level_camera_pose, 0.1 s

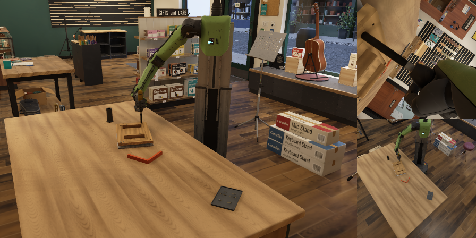R -263 598 1833, -43 4 -90, 90 3 -43, 0, tips 35 64 102, 20 38 66, 6 37 67, -10 35 60. Base. Camera 750, 0 34 94, 100 -1 0
R434649708457504410590503457000t500500500i500500500m500500500r500500500 B500500500

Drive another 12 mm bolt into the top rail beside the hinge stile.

R434650709456503410590503456000t500501499i501508491m500508494r499507493
